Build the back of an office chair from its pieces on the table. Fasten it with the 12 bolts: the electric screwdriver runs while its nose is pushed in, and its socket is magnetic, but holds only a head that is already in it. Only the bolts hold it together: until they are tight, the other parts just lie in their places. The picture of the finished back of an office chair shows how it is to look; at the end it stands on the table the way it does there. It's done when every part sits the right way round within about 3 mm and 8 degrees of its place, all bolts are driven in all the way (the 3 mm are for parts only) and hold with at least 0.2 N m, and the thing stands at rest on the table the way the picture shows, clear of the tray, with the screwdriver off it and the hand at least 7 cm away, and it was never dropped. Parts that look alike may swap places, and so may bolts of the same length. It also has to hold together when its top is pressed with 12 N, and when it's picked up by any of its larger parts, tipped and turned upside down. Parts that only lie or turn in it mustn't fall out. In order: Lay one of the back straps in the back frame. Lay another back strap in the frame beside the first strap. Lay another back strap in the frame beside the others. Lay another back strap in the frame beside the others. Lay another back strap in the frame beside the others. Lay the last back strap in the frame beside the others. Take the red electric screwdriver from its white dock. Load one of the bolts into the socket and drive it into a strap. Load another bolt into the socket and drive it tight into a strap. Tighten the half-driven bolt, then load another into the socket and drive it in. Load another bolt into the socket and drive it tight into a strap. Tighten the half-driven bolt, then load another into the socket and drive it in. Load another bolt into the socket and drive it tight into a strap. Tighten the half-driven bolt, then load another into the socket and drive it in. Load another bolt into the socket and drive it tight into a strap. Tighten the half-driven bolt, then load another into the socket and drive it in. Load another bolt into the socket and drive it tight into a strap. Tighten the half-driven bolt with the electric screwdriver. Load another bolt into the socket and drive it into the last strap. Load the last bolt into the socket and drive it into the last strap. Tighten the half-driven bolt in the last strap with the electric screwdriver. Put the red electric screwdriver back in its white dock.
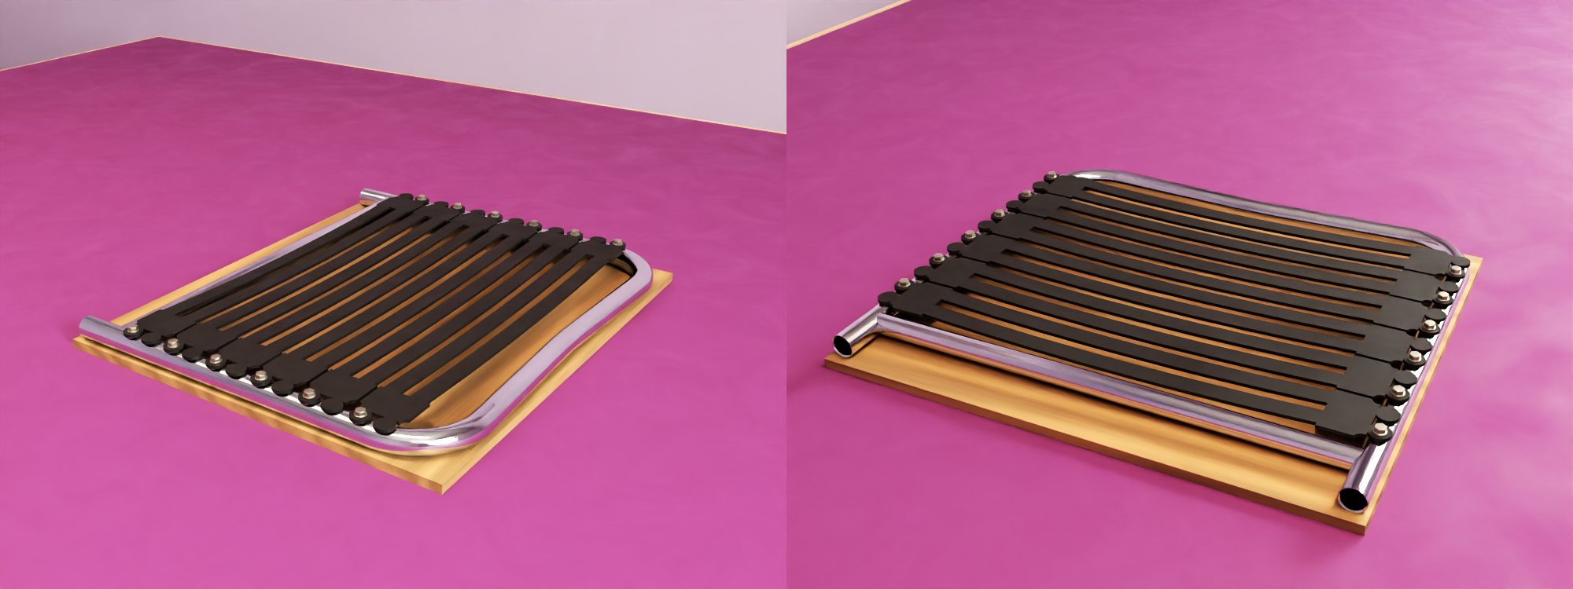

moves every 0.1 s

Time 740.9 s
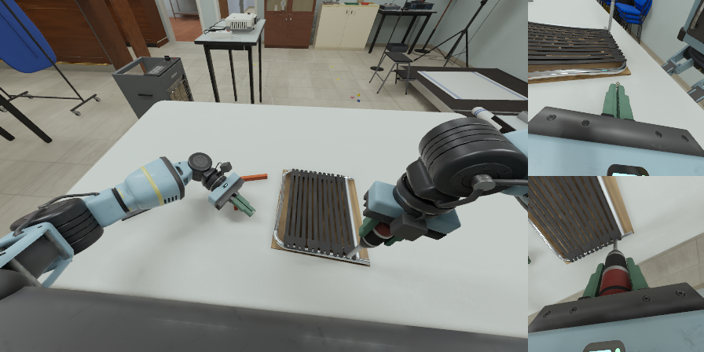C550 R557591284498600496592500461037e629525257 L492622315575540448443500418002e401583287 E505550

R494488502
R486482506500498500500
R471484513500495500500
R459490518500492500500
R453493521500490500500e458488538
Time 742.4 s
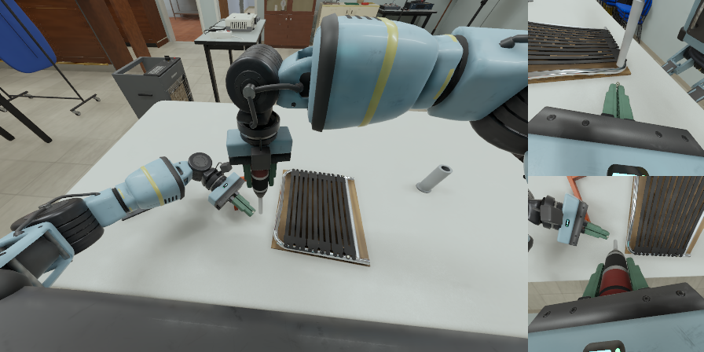C550 R497579312500600495599500511037e570519291 L492622315575540448443500418002e402583287 E505550

R484502508501498500500
R494501504
hold
hold
R501499500
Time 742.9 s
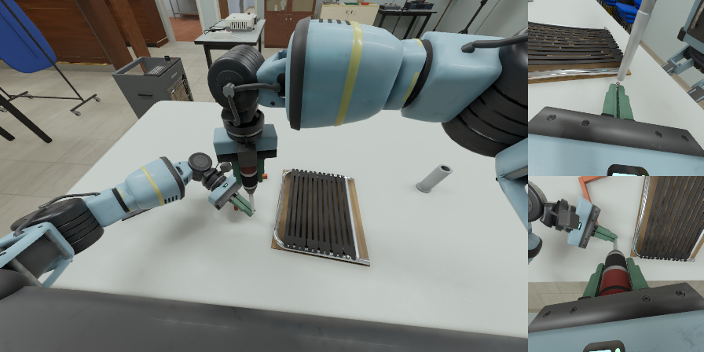C550 R492580314500600496599500513037e565520292 L492622315575540448443500418002e402583287 E505550

hold
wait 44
R500500500
R500504499
R500508499
R500508499
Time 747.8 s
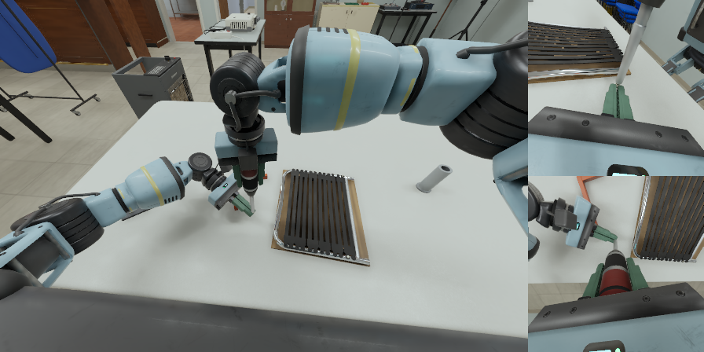C550 R493583314500600496599500512037e566521292 L492622315575540448443500418002e402583287 E505550

R500505500500502500500
R500501500500509500500
R500500500500516500500 L500498500
R500500500500519500500 L500498500
R500500500500519500500
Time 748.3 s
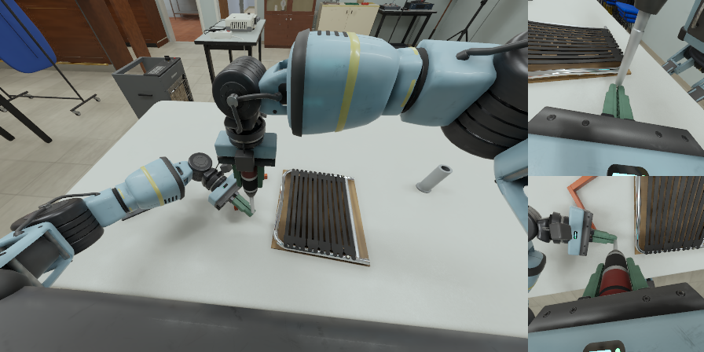C550 R492584314499600496599501489037e566521292 L492622315575540448443499418002e402583287 E505550

R500500500500518500500
R500500500500519499500e499494498
R500501500500519499500
R500500499500519500500
R500499500500519500500
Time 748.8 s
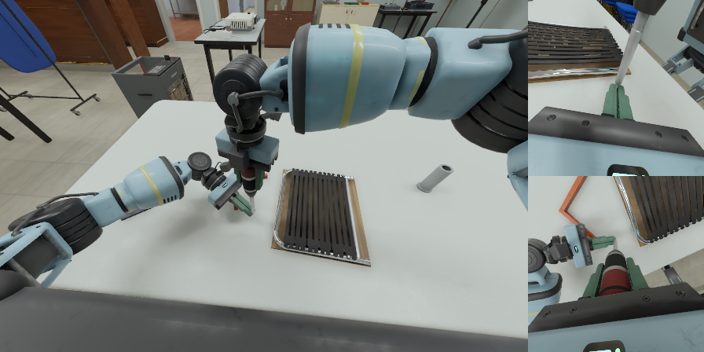C550 R492583314498600497589500455037e566518291 L492621315575540448443500418002e401583287 E505550

R500500500500519500500
R499501500500518500500
R499500500500518500500
R499500500500518500500
R500500500500519500500
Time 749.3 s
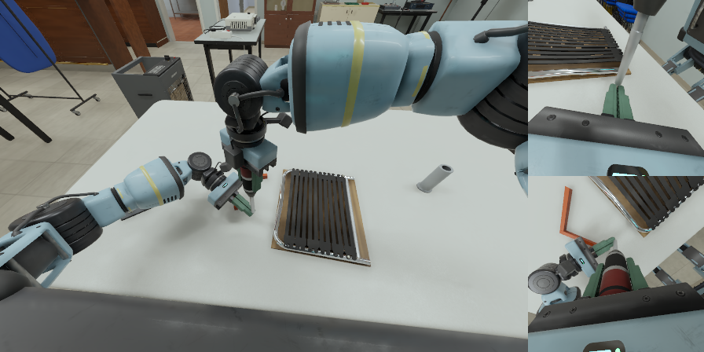C550 R492583314497600497568500427037e566516291 L492621315575540448443500418002e401583287 E505550

R500500500500519500500
R500500500500517500500
R500500500500509500500
hold
hold
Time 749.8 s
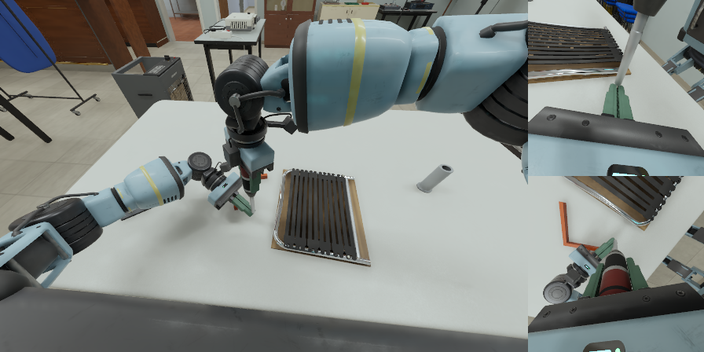C550 R492583314497600498553500415037e566515290 L492621315575540448443500418002e401583287 E505550

hold
hold
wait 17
R500500500500497500500
R500500500500490500500
R500500500500484500500
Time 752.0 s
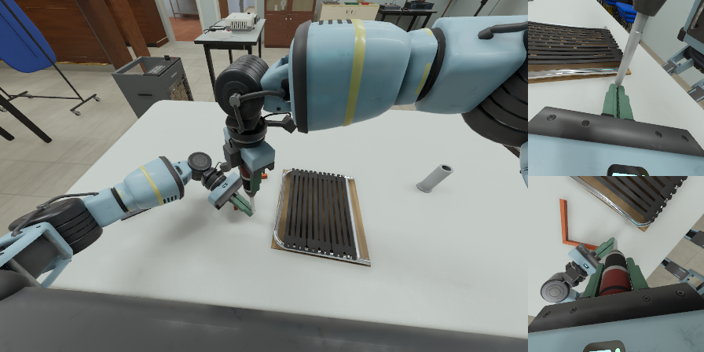C550 R492583314497600498559500419037e566516290 L492621315575540448443500418002e401583287 E505550

R500500499500482500500
R500500499500481500500
R500499499500481500500
R500499500500481500500
R500500500500481500500e499501501
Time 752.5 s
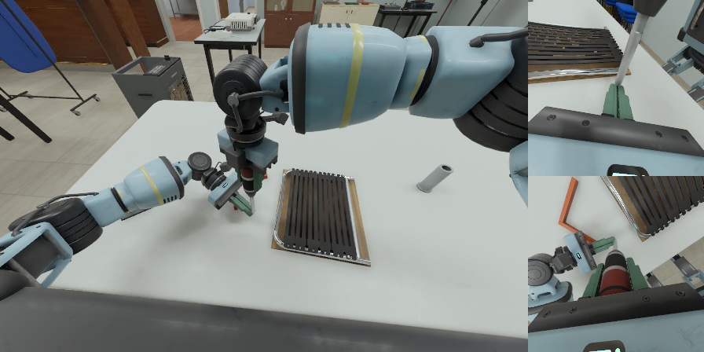C550 R492583314498600497583500444037e566518291 L492621315575540448443500418001e401583287 E505550

R500500499500481500500
R500500499500482500500
R501502499500482500500
R501499500500481501500
R501499500500481501500
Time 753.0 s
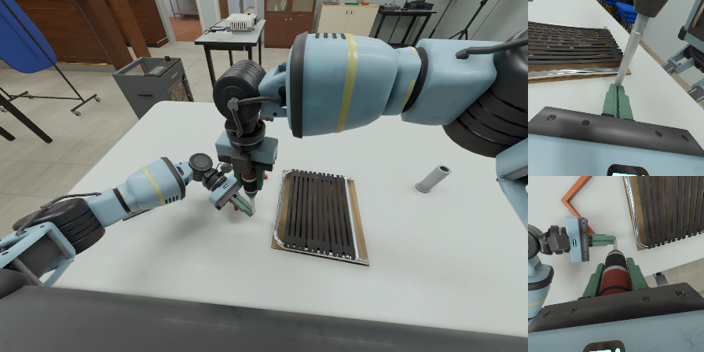C550 R493585314499600497597500477037e566521292 L492623315575540448443500418001e402584287 E505550

R500499500500482500500
R500499500500482500500
R500499500500481500500
R500499500500487500500
R500498500500502500500
